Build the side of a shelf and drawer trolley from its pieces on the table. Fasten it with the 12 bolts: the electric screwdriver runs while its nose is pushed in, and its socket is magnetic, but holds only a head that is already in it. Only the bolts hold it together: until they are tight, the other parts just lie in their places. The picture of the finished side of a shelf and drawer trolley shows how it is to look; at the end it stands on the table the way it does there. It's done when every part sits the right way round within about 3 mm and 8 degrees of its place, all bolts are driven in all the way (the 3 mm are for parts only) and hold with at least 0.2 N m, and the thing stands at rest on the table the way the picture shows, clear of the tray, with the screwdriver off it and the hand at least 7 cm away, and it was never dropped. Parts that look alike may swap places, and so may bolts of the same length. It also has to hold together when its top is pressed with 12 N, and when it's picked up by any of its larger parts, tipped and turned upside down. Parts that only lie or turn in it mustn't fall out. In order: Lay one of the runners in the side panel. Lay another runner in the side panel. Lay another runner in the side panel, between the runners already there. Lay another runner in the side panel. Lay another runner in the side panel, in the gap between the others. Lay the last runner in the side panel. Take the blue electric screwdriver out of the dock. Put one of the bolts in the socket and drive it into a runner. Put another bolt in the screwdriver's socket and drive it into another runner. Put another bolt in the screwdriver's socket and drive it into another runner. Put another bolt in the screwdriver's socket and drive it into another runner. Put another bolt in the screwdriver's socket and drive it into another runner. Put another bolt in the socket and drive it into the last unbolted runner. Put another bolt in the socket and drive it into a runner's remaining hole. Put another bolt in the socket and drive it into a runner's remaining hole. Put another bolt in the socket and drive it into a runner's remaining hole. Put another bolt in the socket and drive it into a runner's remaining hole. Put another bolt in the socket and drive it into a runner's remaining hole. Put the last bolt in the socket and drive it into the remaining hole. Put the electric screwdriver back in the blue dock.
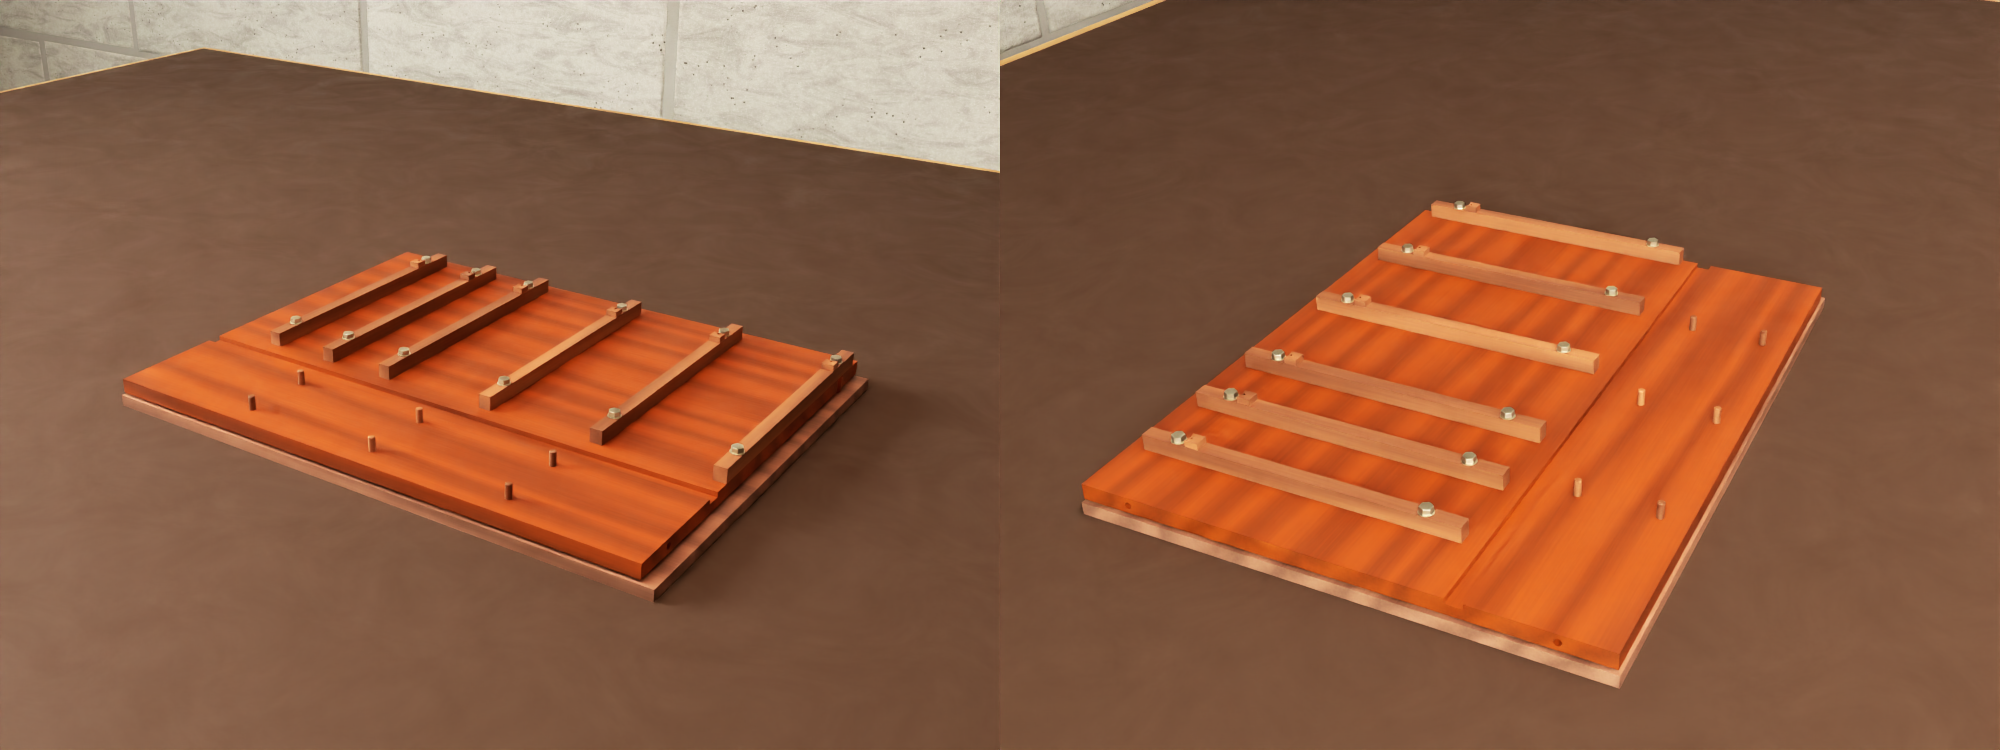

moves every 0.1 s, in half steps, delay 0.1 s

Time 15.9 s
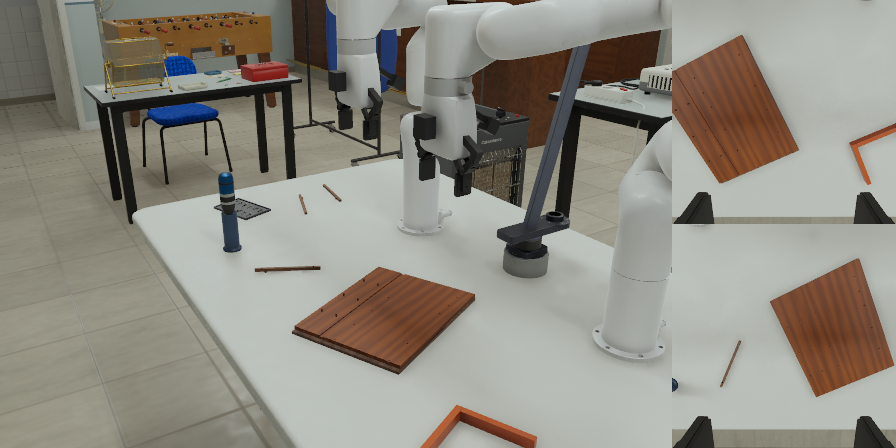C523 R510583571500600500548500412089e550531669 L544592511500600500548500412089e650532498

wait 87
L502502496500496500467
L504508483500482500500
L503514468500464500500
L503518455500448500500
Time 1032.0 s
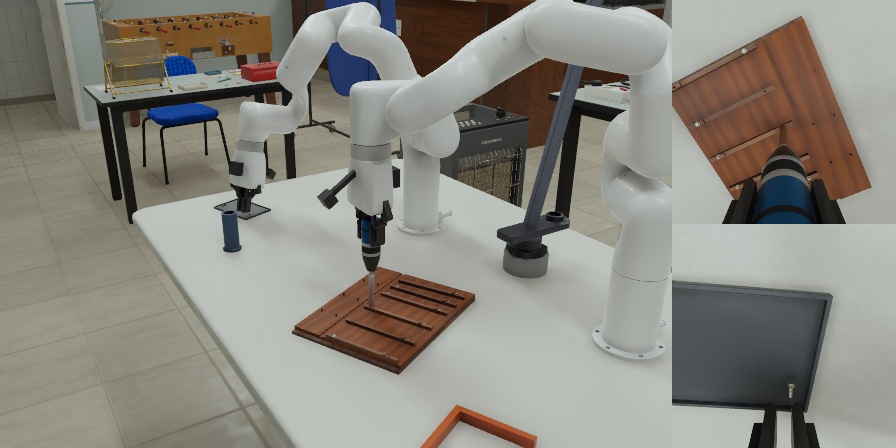C523 R431662679484597481579501438010e512542644 L514625538500600500453500588037e613532511

hold
L503512497
L503512497
hold
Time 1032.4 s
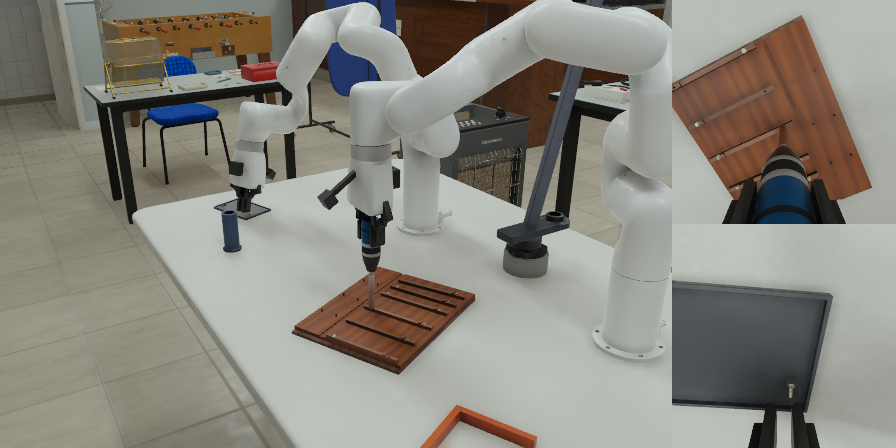C523 R431662679484597481579501438010e512542644 L514625538500600500453500588037e613532511

L503510497
L503512497
hold
hold
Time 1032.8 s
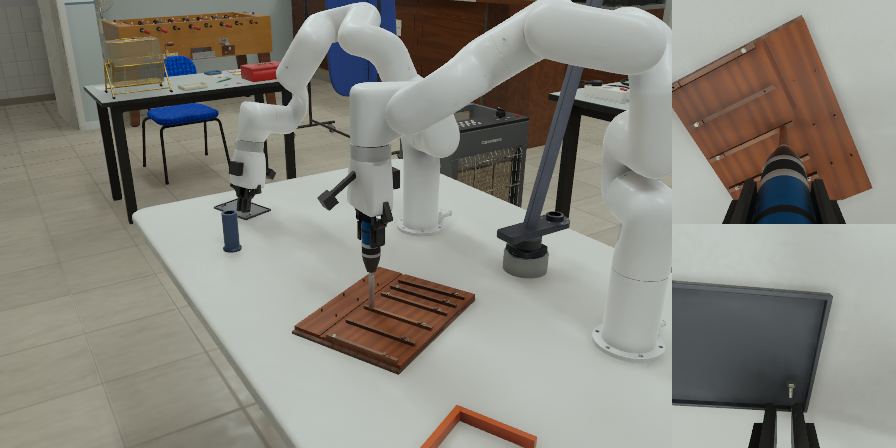C523 R431662679484597481579501438010e512542644 L514626538500600500453500588037e613532511

L503512497
hold
hold
hold
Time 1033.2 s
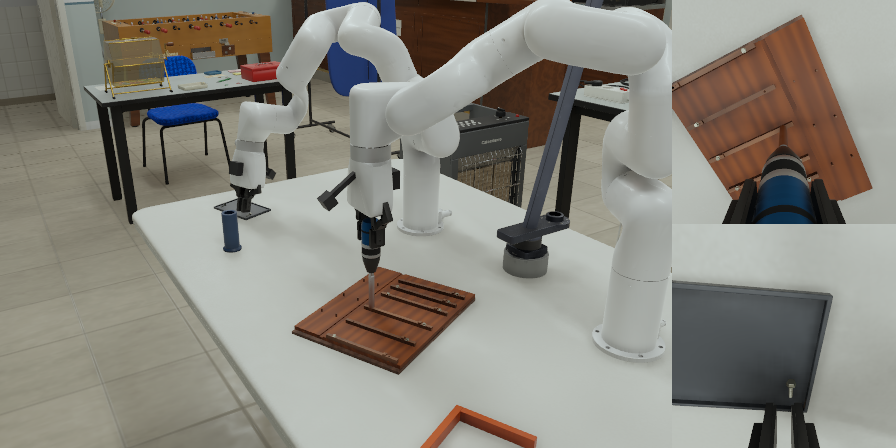C523 R431662679484597481579501438010e512542644 L514626538500600500453500588037e613532511

L503512497
hold
L503512497
hold
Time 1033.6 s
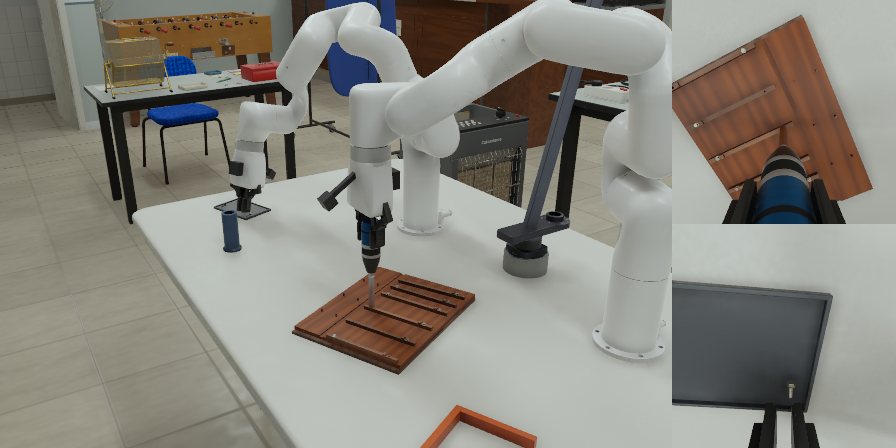C523 R431662679484597481579501438010e512542644 L514626538500600500453500588037e613532511

hold
L504512499
hold
hold
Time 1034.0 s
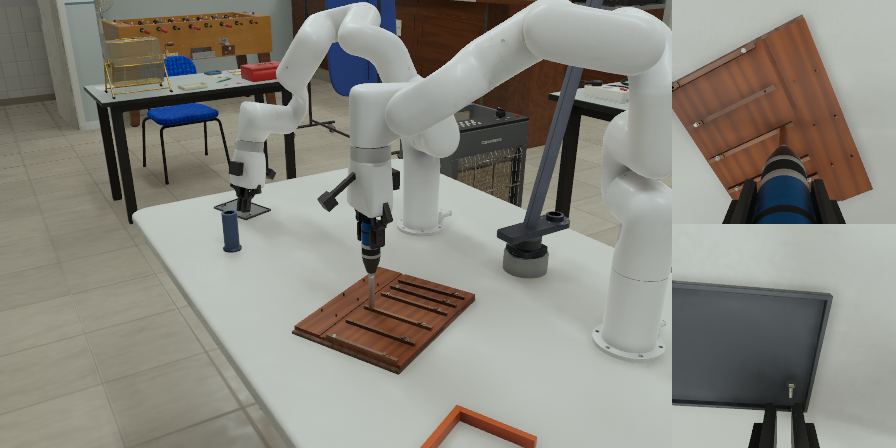C523 R431662679484597481579501438010e512542644 L514626538500600500453500588037e613532511

hold
L503512497
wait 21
R503502500
R506506500
R506508500
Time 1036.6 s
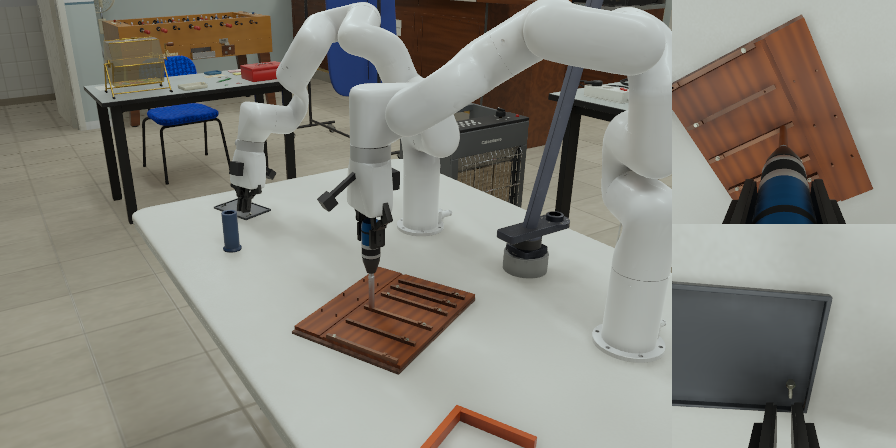C523 R432663679484597481579501438010e512542644 L514626538500600500453500588037e612532511

R502508499
R500508500
R500508500
R498506501
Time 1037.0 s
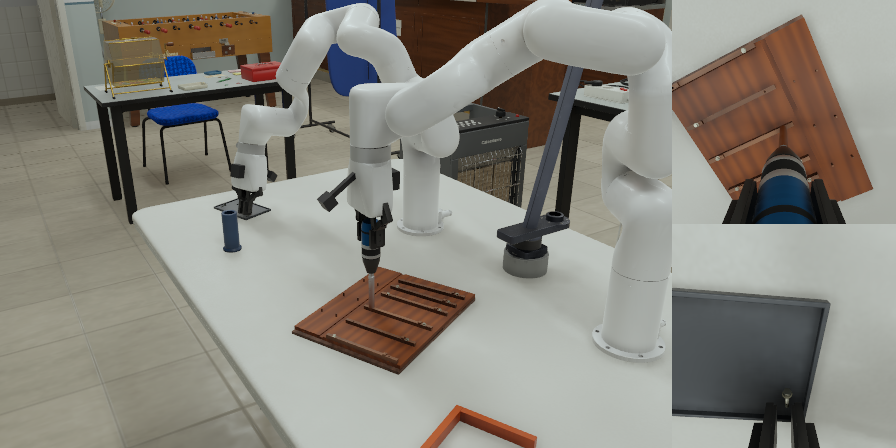C523 R432665679484597481579500438010e511543644 L514626538500600500453500588037e612532511

R499506498500498500500
hold
R500504500
R502506499
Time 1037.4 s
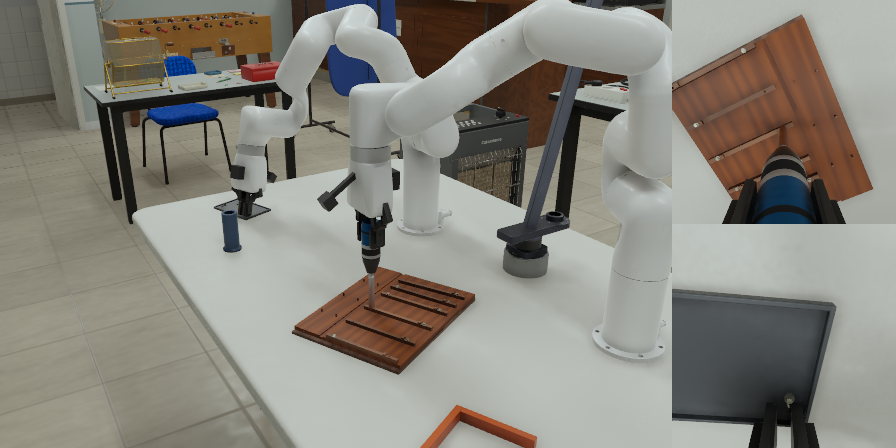C523 R432665679484597481579501439010e511543644 L514626538500600500453500588037e612532511

R502506499
hold
R500500500 L500498500500500500500
hold
hold
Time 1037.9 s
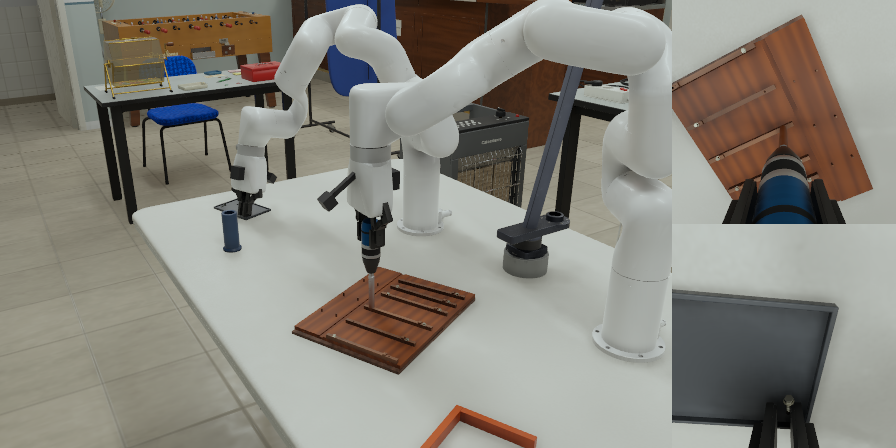C523 R432666679484597481579501439010e510543644 L514626538500600500453500588037e613532511

hold
hold
hold
hold
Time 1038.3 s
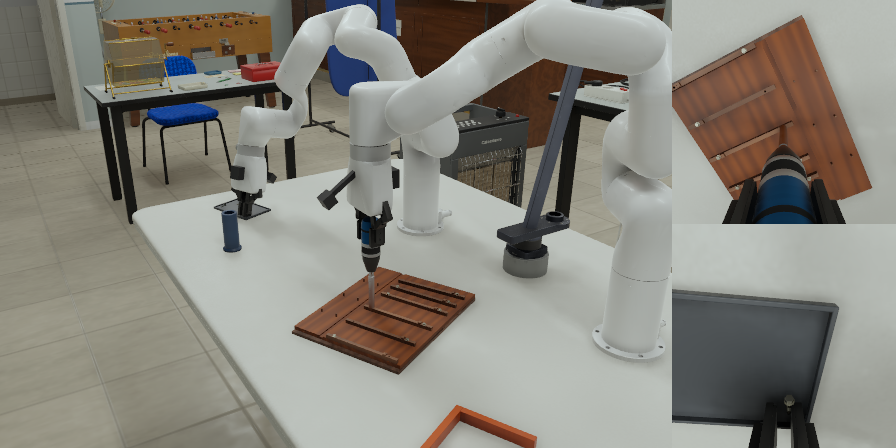C523 R432666679484597481579501439010e510543644 L514625538500600500453500588037e613532511

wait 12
R500500500500500500490
hold
hold
hold
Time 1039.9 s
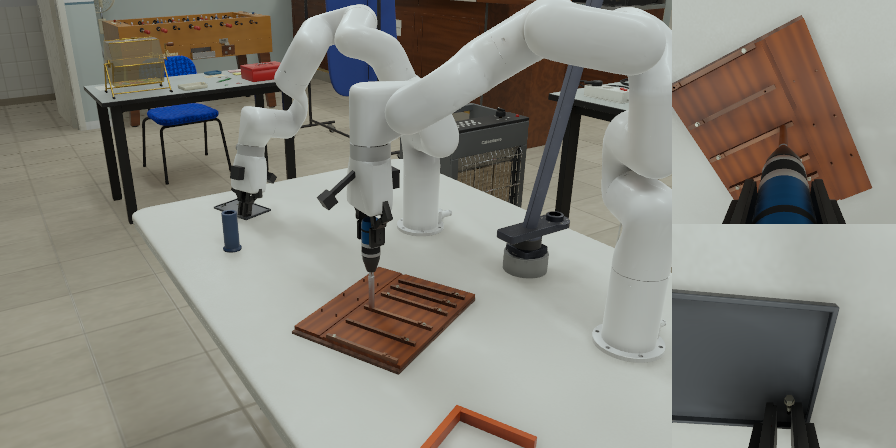C523 R432666679484597481579501439008e510543644 L514625538500600500453500588037e613532511

hold
hold
hold
hold
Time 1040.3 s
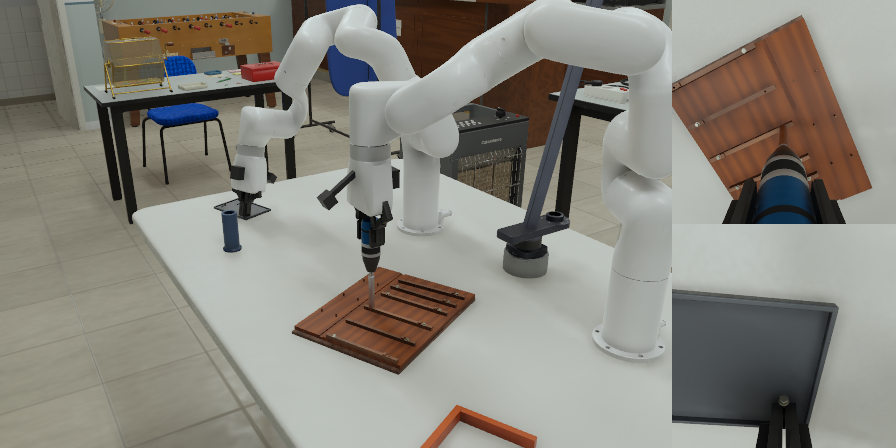C523 R432666679484597481579501439002e510543644 L514625538500600500453500588037e613532511

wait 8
R500490500
R499472498
R499454493501490502500
R505446482501476502500
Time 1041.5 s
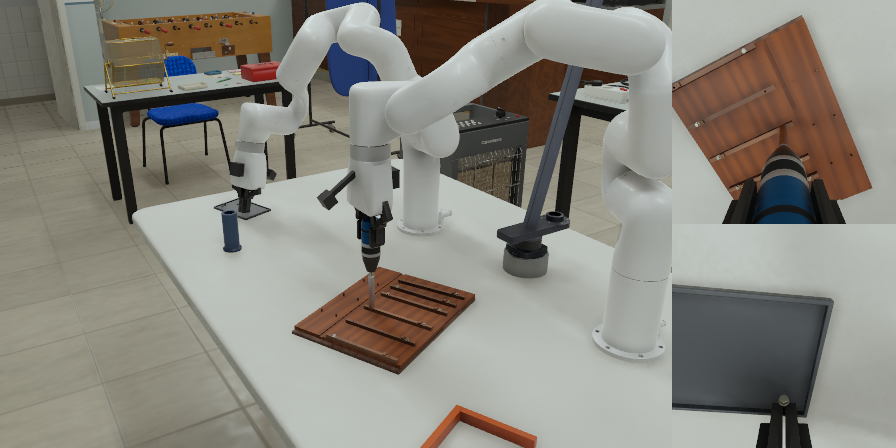C523 R432662679484597481580501439002e512542644 L514625538500600500453500588037e613532511

R510446475503462500500
R510442469501448502500
R511442467501442502500
R512440465500440503500
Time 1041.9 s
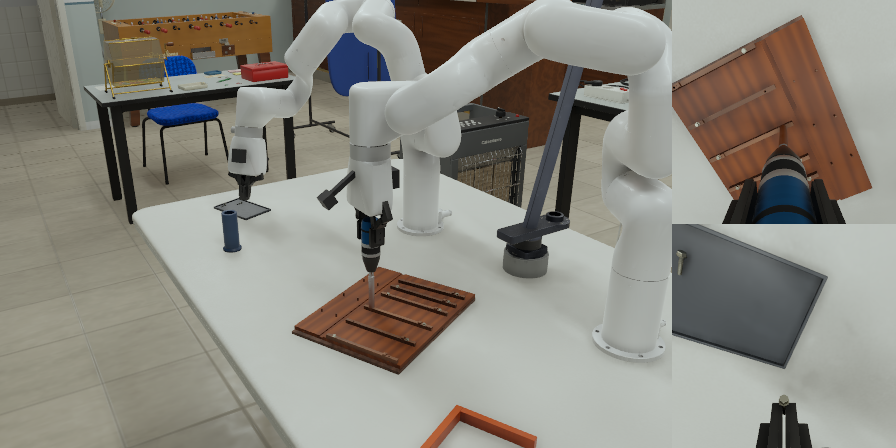C523 R434648673490597478596504472002e523536647 L514625538500600500453500588037e613532511

R511442461498440501500
R510440460497440503500
R508440455495440504500
R511444458495442504500
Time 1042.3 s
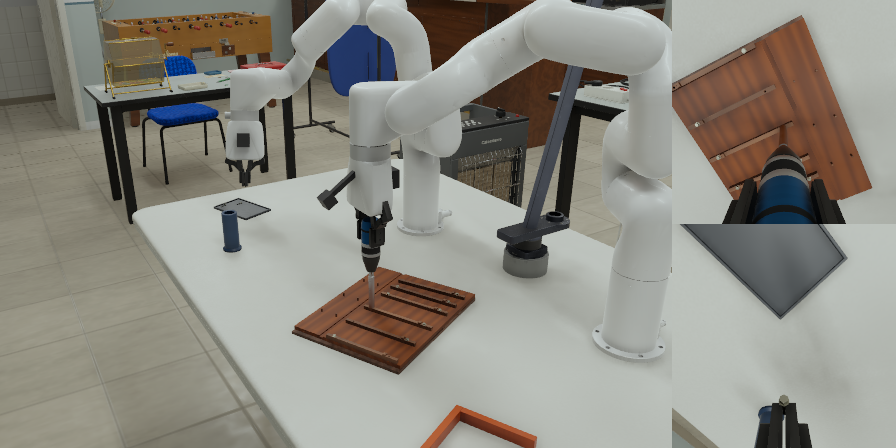C523 R436636664498596474599507515002e530533650 L514625538500600500453500588037e613532511

R513448451494438505500
R513460446492438507500
R515474441492440507500
R515482436490440506500
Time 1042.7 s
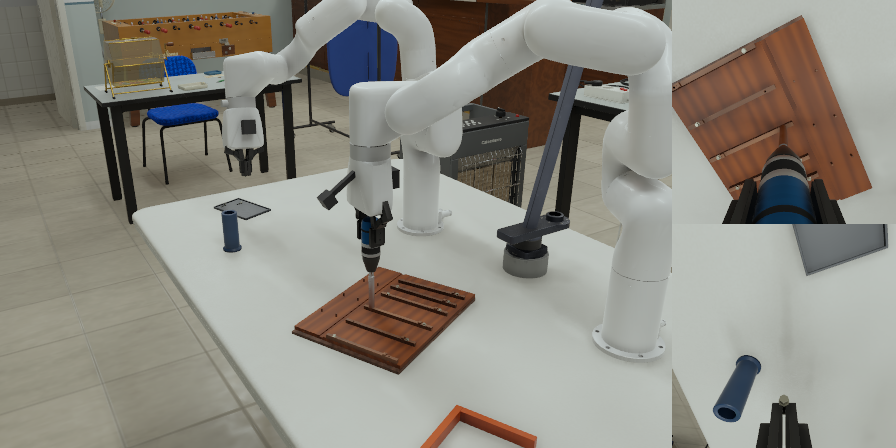C523 R439628655505595470585512551002e534532652 L514625538500600500453500588037e613532511

R516490433490442506500
R520498432488442508500
R520500432488444508500
R518502433487444509500
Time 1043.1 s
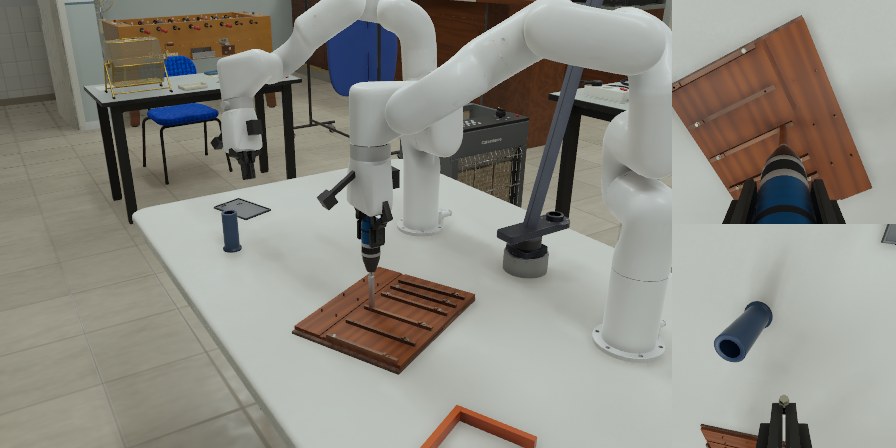C523 R442626640513594467554521581002e535531651 L514625538500600500453500588037e613532511

R517502432485444510500
R520500432485444510500
R521498433485446510500
R520498432482446510500
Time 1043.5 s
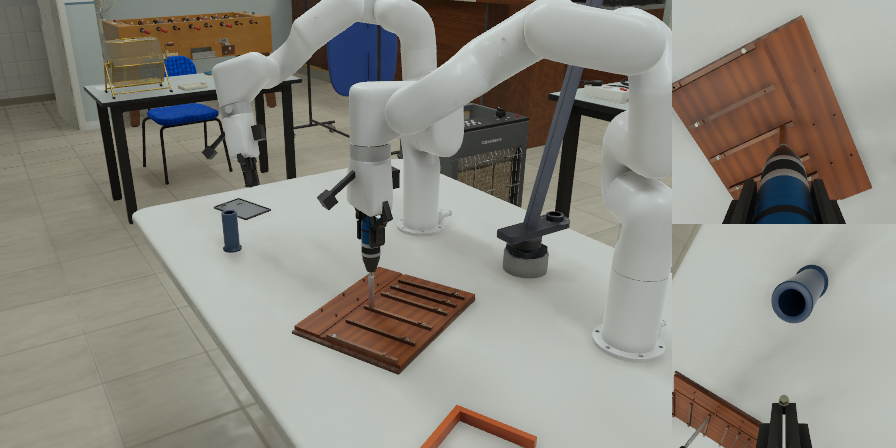C523 R447626624521591464510534593002e534532648 L514625538500600500453500588037e613532511

R516498433481446512500
R514498434481446512500
R517500432480446510500
R516504433478448511500
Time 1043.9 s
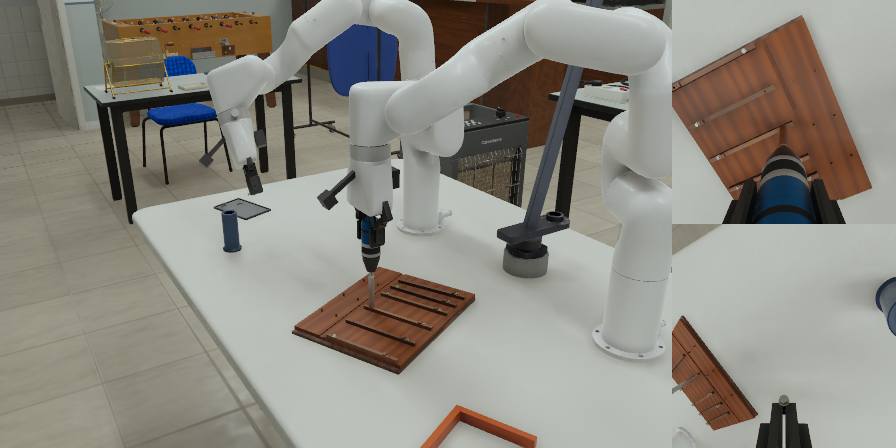C523 R450626611528588462474545586002e533532646 L514625538500600500453500588037e613532511

R514506434477448513500
R519514430475448514500
R518514433475448514500
R520520435475448514500
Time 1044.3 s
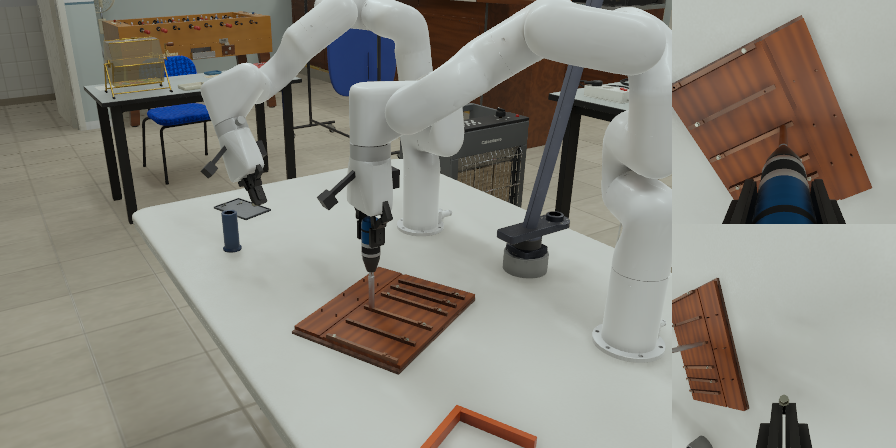C523 R453628597535584459441553560002e529534642 L514625538500600500453500588037e613532511

R518522436474450515500
R518522439472452517500
R517522440471452515500
R514526440471452515500
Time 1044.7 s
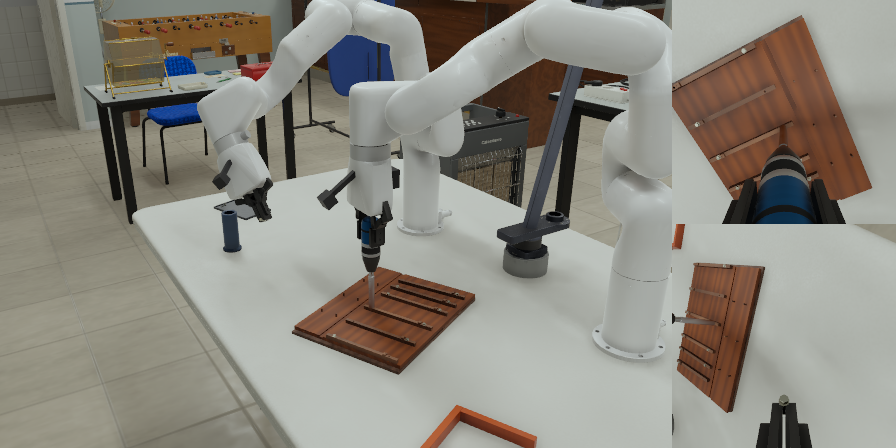C523 R458632581542580457417553517002e524537637 L514625538500600500453500588037e613532511

R514530440469452516500
R515526436468454518500e479520470
R517526434468454518500
R517524434468454518500
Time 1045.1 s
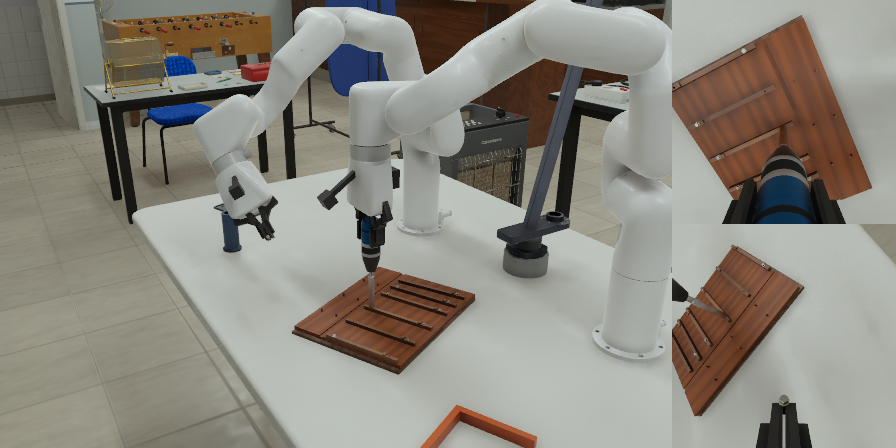C523 R461638569547576455412543481002e520540633 L514625538500600500453500588037e613532511

R515528436468456518500
R515526436465458518500
R518526433465458518500
R523526432465460518500
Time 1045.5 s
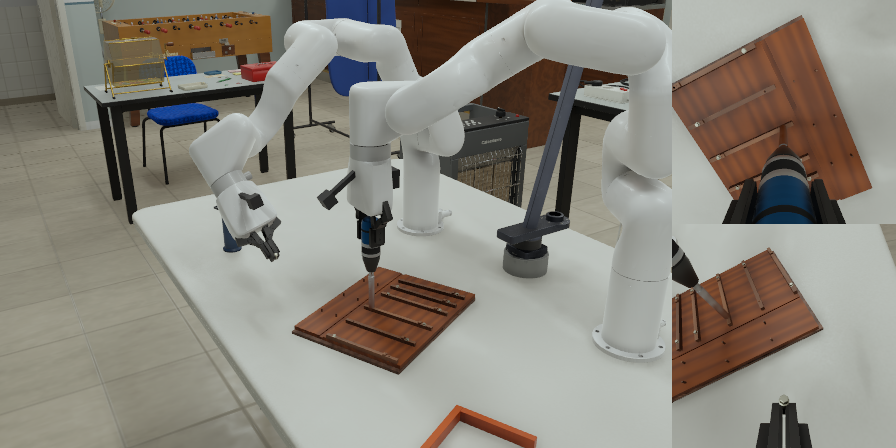C523 R464643556552571453420522444002e515545627 L514625538500600500453500588037e613532511

R533524428469466516500
R547524426478478511500
R563524420485486508500
R570528425
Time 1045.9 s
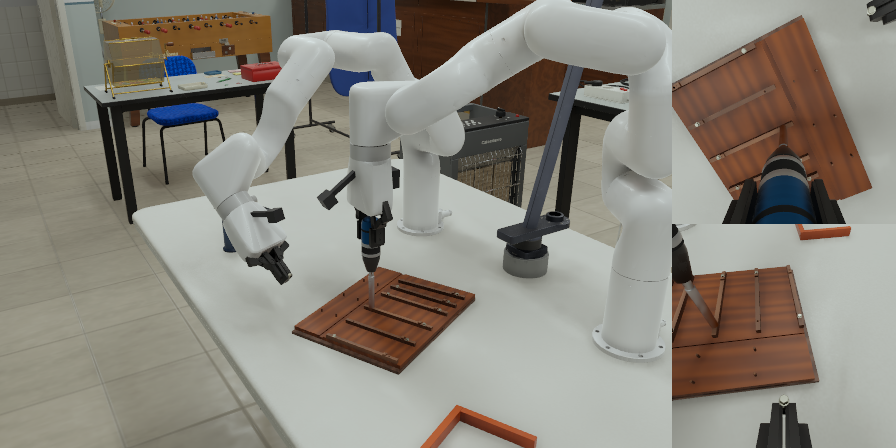C523 R474649538557567452435501424002e512551621 L514625538500600500453500588037e613532511

R556530443498500501500
R544538459
R530544474
R515538484
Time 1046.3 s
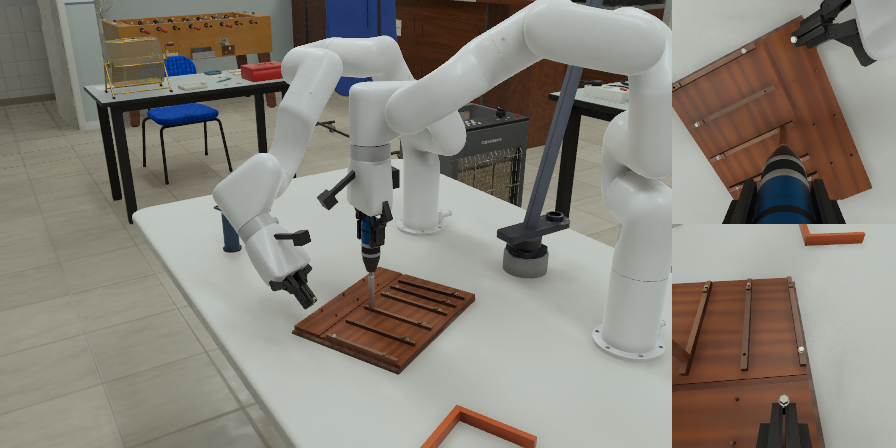C523 R483656529557567452435500424002e512552617 L514625538500600500453500588037e613532511

R509528489
R506514495
hold
hold
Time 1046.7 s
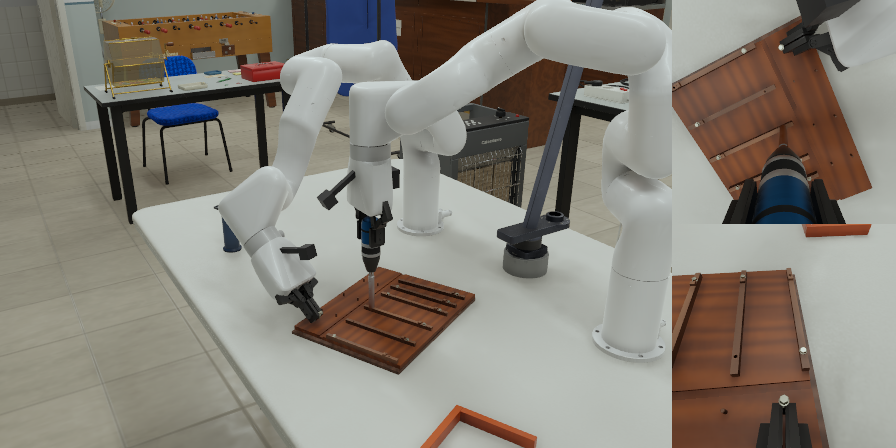C523 R485661527556567452435500424002e511555615 L514625538500600500453500588037e613532511

hold
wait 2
R500502500
R500506500
R500510500
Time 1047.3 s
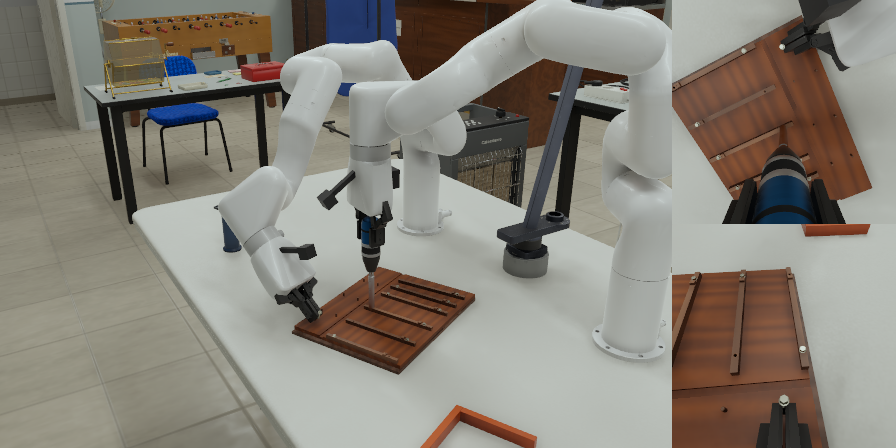C523 R485661527556567452435500424002e511555615 L514625538500600500453500588037e613532511

R500508500
R500508500
R500512500
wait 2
R500512500501500502500
hold
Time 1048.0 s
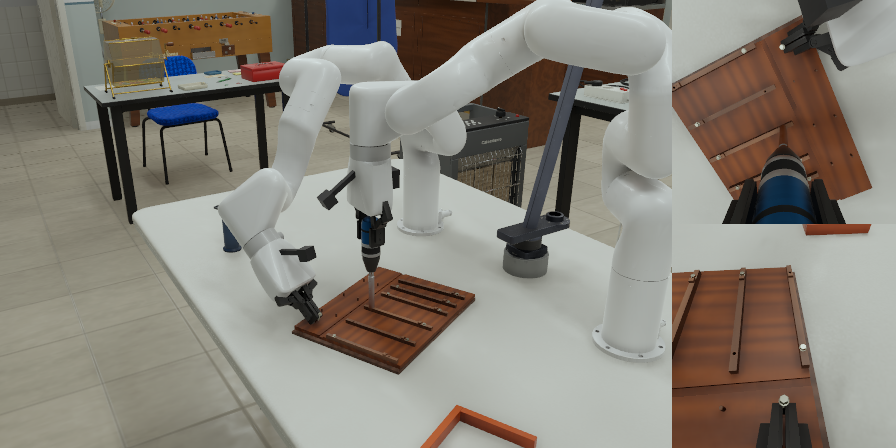C523 R485662527557567452435500424002e511556615 L514625538500600500453500588037e613532511

hold
hold
hold
R500510500e487504509
hold
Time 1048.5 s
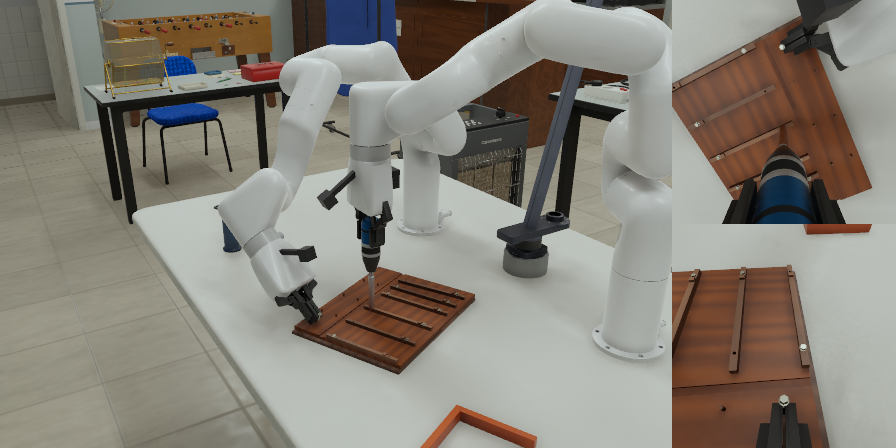C523 R485662527556567452435500424002e510556615 L514625538500600500453500588037e613532511

L497500500
L494492500
L494486500
R500508503 L497474500
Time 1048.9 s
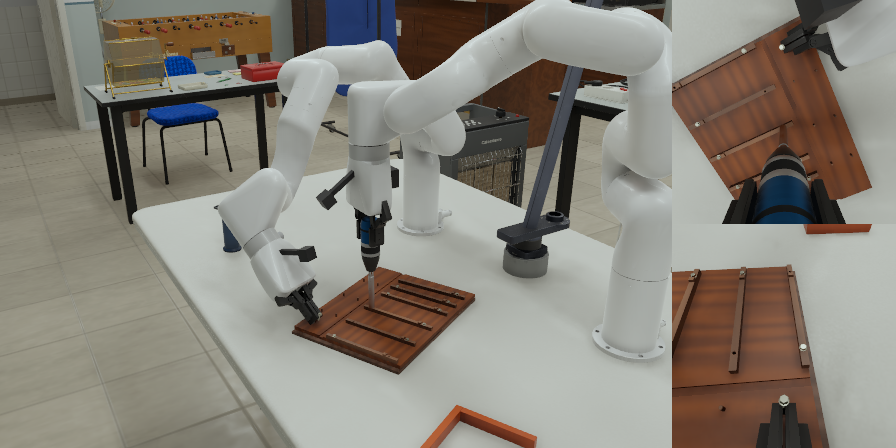C523 R485662527556567452435500424002e509556616 L514625538501600500453500588037e612532511

L497454500
L497444500
L500462500
R500510503
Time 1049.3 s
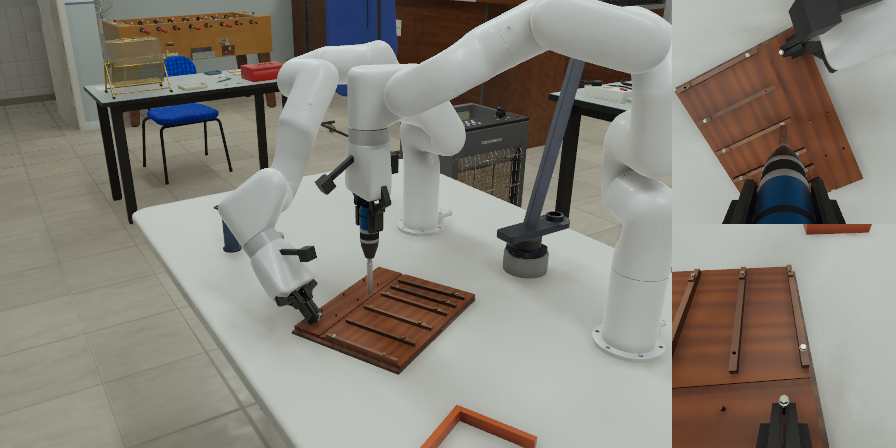C523 R485662527556567452435500424002e509556616 L513617538500600500453500588037e614531511

hold
hold
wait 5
R498496501
R498478501 L500496500
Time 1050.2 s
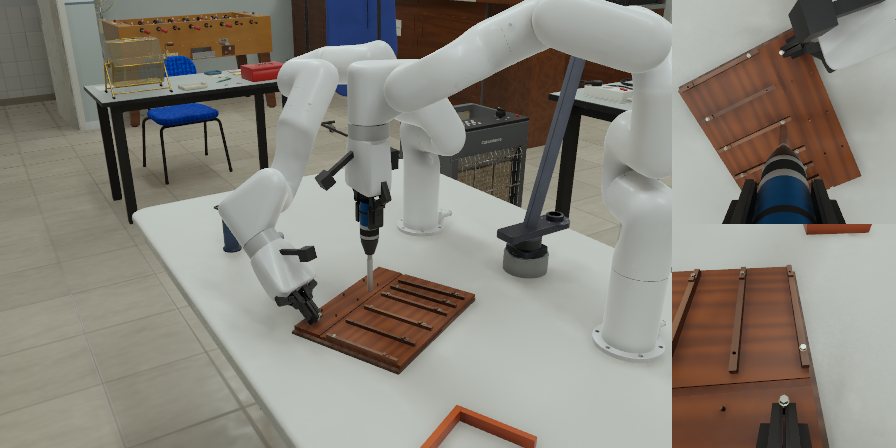C523 R485662527556567452435500424002e509556616 L513616538500600500453500588037e615531511

R495450507499500498500 L496480501
R495428515496500495500 L488458505
R493436541491500489500 L483430507
R497450564485500483500 L480412507
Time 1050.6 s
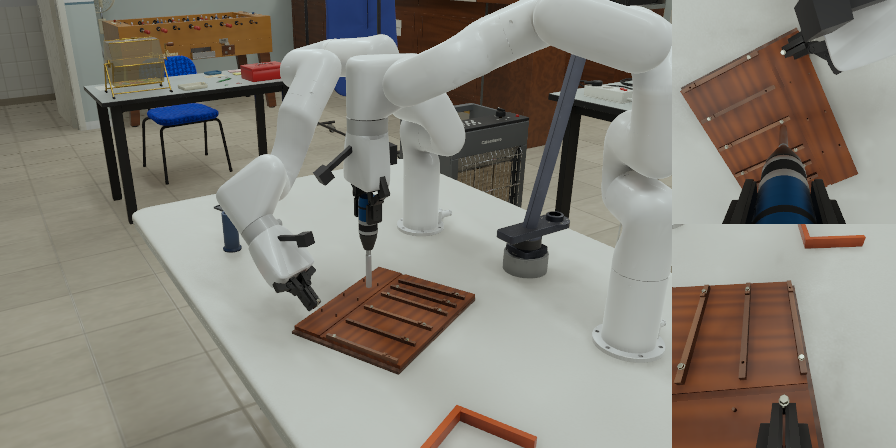C523 R484653528557566451435500424002e512551619 L512612539500600500453500588037e615531511

R497462578483500478500 L470402511
R494464578482500476500 L461404519
R492468576483498478500 L446426532
R493468568483498480500 L429454544
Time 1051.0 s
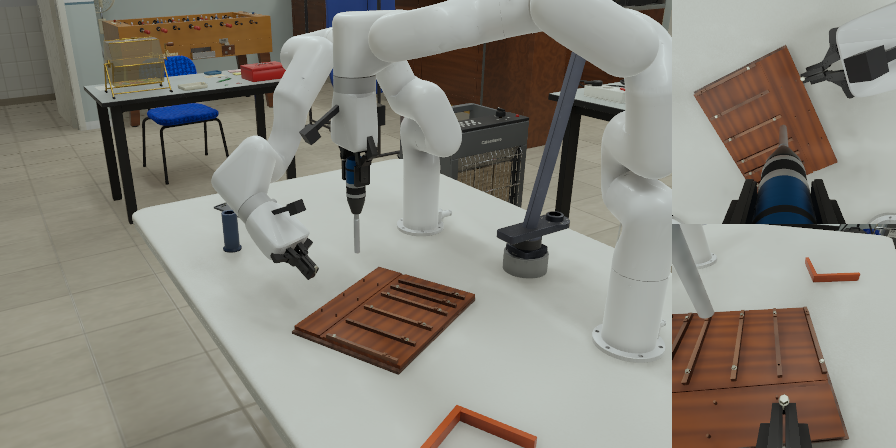C523 R483643543564552444434500425002e511547629 L506593541500600500453500588037e609533512

R495474552487498485500 L425488548
R498484537492500488500 L430506548
R500492521496498493500 L447516539501498502500
R499498508497498497500 L470524524
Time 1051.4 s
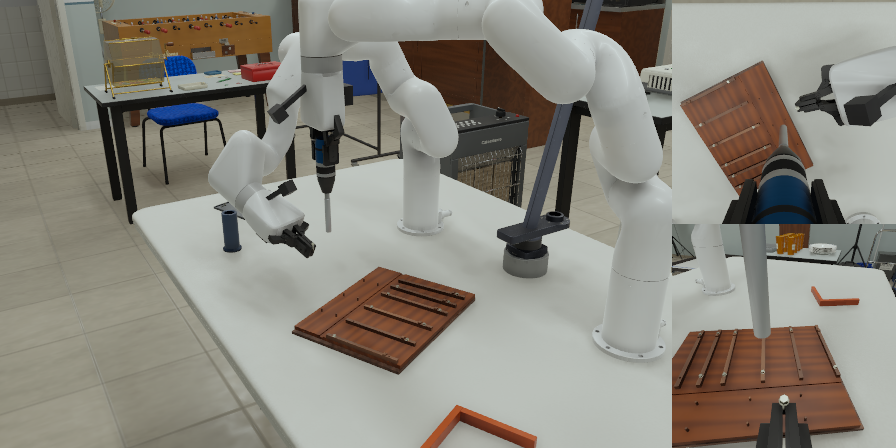C523 R482638555569539439434500425002e510546635 L491588551501600500453500588037e590543516

L484514509
L494504502
hold
L500498500
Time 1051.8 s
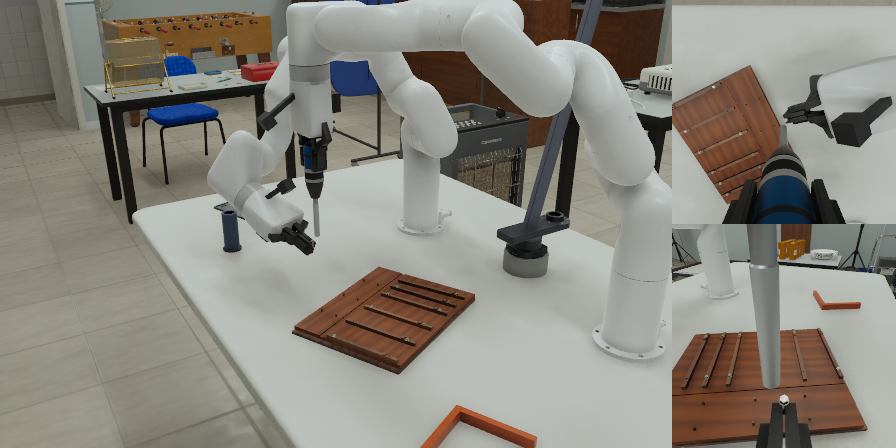C523 R482638556570538440435500424002e509546635 L487592554500600500452500588037e586546518

L500498500
R500500500
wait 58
L493500498
L487504498
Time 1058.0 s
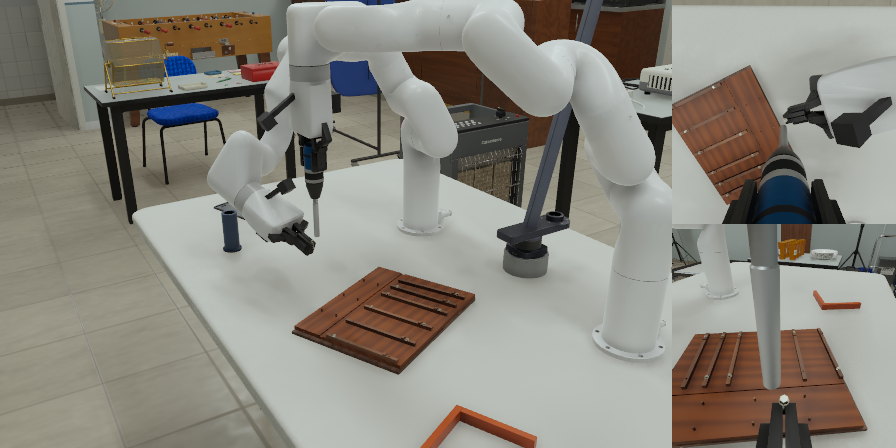C523 R482638556570538440435500424002e509546635 L487592554500600500452500588037e586546518

L487506498
L493502498
L496498498
hold
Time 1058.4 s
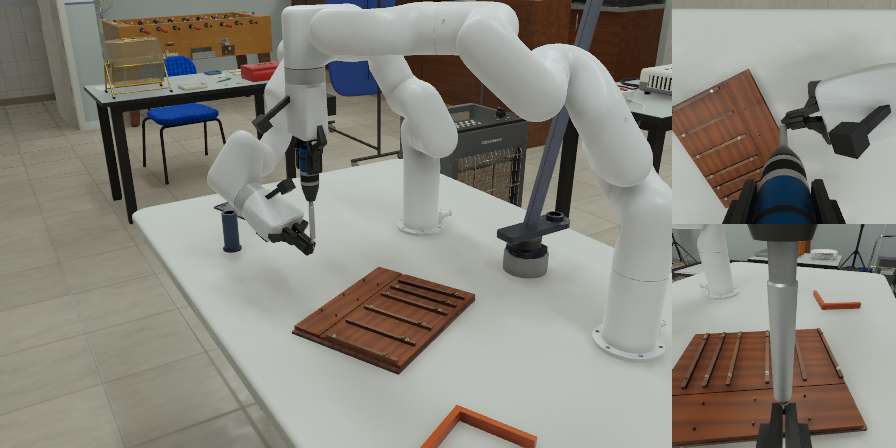C523 R482638556570538440435500424002e509546635 L485593553500600500452500588037e584548518

hold
L500498500
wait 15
L500500500
L500502500
L500502500
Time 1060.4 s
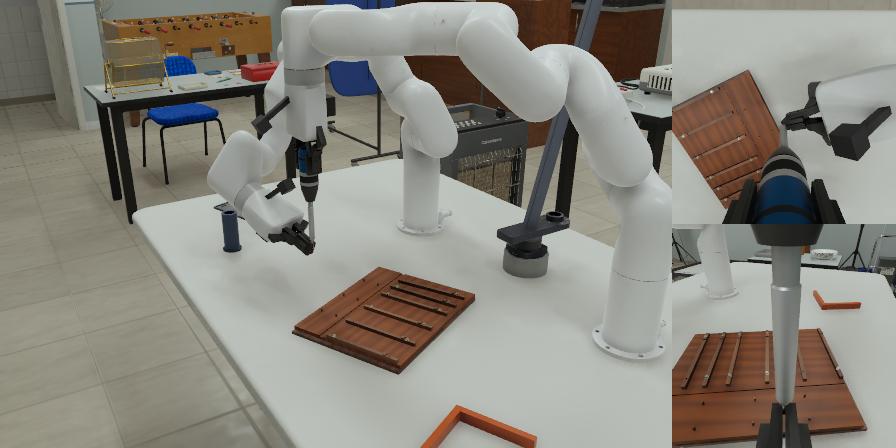C523 R482638556570538440435500424002e509546635 L485593553500600500452500588037e584548518

L500500500
L500500500500510500500
L500500500500526500500
L500500500500536500500
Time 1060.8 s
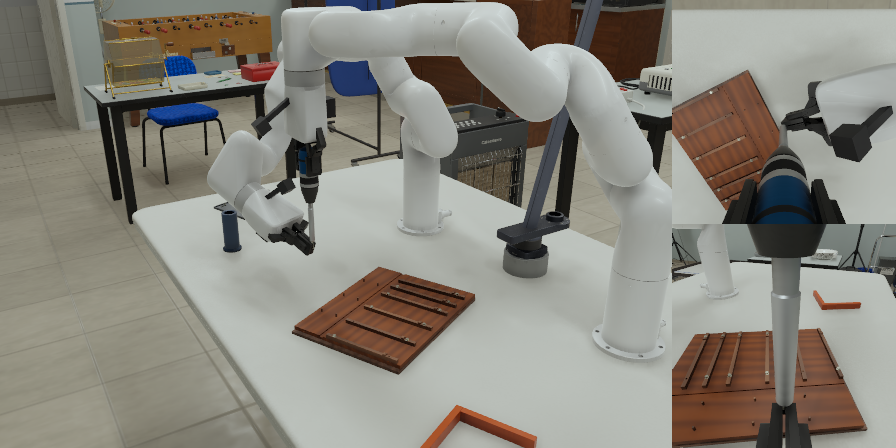C523 R482638556570538440435500424002e509546635 L485594553500600500457500590037e584548518

L500498500500538500500
L500498500500538500500
R500498500 L500498500500538500500
L500498500500538500500
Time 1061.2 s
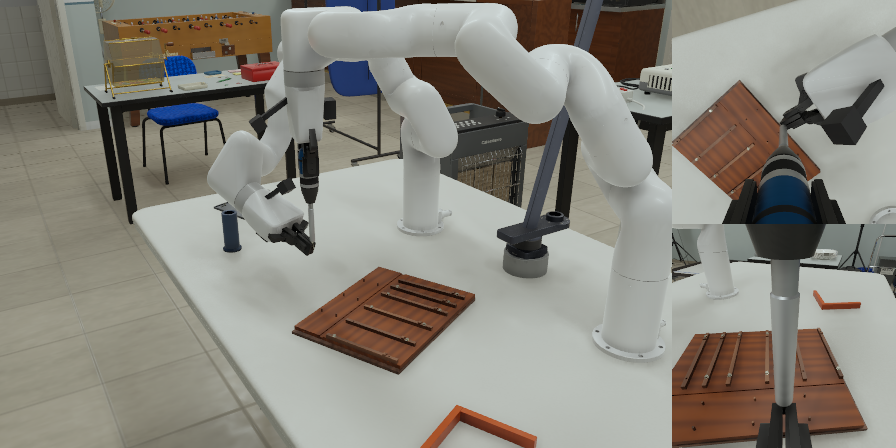C523 R482638556570538440435500424002e509546635 L485594553500600500484500599037e583548517

L500498500500538500500
L500500500500540500500
L500500500500538500500
L500500500500538500500
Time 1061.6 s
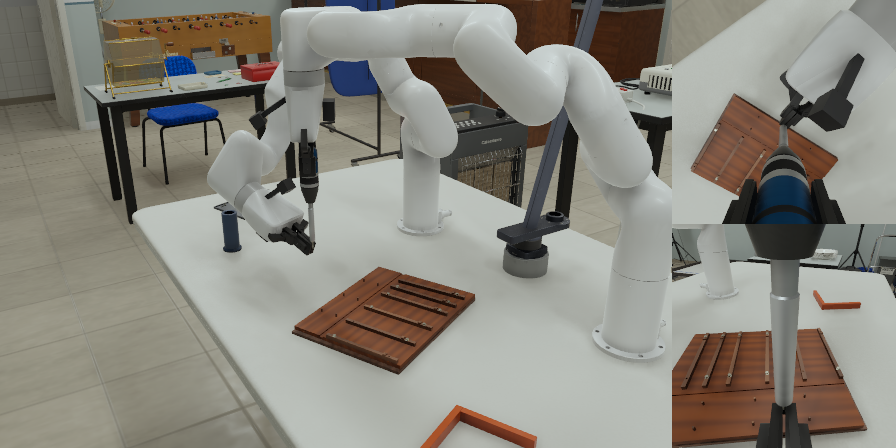C523 R482638556570538440435500424002e509546635 L485594553501600500509499600037e583548517

L500498500500538500500
L500498500500538500500
L498498501500538500500
L498500501500538500500
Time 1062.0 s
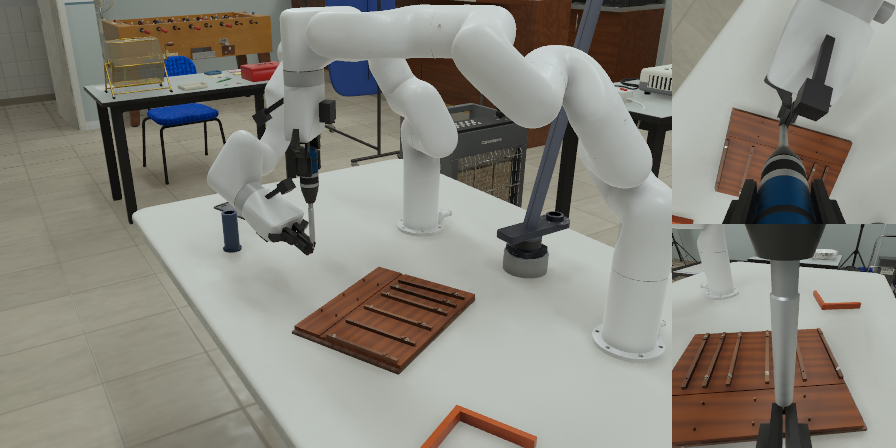C523 R482637556570538440435500424002e509546635 L485594553501600501537499593037e582549516

L498500501501538502500
R500500500 L500498500501528502500
hold
hold
